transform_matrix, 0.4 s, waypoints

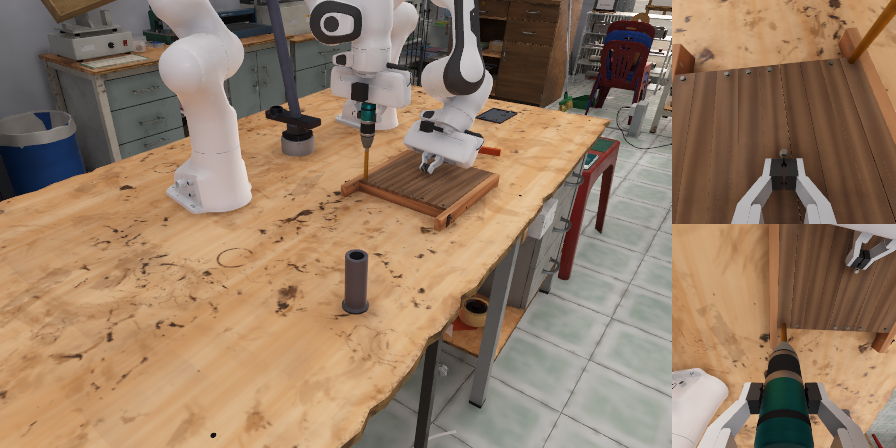R 321 -110 200, 0 -1 -100, 100 0 0, 35. L 432 1 56, -12 -70 -70, -99 17 0, 2. Camera 935 -1072 560, -51 70 -50, 80 59 0
right matrix: -0.001 1.000 0.000 0.321 1.000 0.001 -0.010 -0.110 -0.010 0.000 -1.000 0.200; gripper: 0.035
left matrix: -0.121 -0.985 -0.123 0.432 -0.694 0.172 -0.699 0.001 0.710 0.001 -0.704 0.056; gripper: 0.002

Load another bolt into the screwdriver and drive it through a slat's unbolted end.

right matrix: -0.001 1.000 0.001 0.320 1.000 0.001 -0.007 -0.110 -0.007 0.001 -1.000 0.194; gripper: 0.000
left matrix: -0.120 -0.985 -0.121 0.434 -0.697 0.170 -0.697 0.003 0.708 0.001 -0.707 0.049; gripper: 0.003
